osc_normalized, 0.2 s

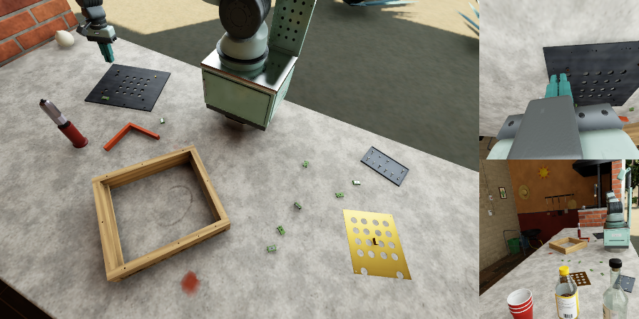R 57 -621 67, 15 4 -99, -42 91 -3, 6. Camera 604 231 644, -51 -19 -84, -44 89 6

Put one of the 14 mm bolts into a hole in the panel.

[-0.151, -0.152, -0.069, 0.020, 0.037, -0.206, 1.00]
